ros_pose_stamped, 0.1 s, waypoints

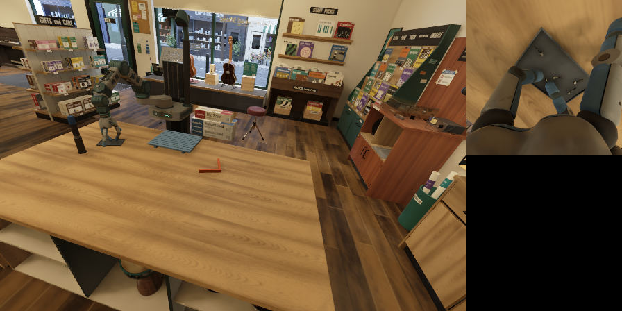R 590 -82 22, -3 9 -100, 32 -94 -9, 13, tips 0 -16 158, 124 0 138, 0 16 157, -123 0 138. Base. Camera 1580 959 695, -84 -16 -51, -24 96 10
pose: {position: {x: 0.5895, y: -0.0815, z: 0.0222}, orientation: {x: -0.985, y: -0.164, z: 0.009, w: 0.046}}
gripper: {position: 0.0135}
thumb: {thumb_x: 0.0000, thumb_y: -0.0160, thumb_z: 0.1575}
index: {index_x: 0.1238, index_y: 0.0000, index_z: 0.1383}
middle: {middle_x: 0.0000, middle_y: 0.0164, middle_z: 0.1574}
ring: {ring_x: -0.1235, ring_y: 0.0000, ring_z: 0.1383}
base: {forward: 0.0000, left: 0.0000, turn_left: 0.000}

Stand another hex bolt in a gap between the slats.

pose: {position: {x: 0.5894, y: -0.0809, z: 0.0209}, orientation: {x: -0.985, y: -0.164, z: 0.010, w: 0.047}}
gripper: {position: 0.0008}
thumb: {thumb_x: 0.0000, thumb_y: -0.0100, thumb_z: 0.1556}
index: {index_x: 0.1218, index_y: 0.0000, index_z: 0.1393}
middle: {middle_x: 0.0000, middle_y: 0.0073, middle_z: 0.1541}
ring: {ring_x: -0.1205, ring_y: 0.0000, ring_z: 0.1403}
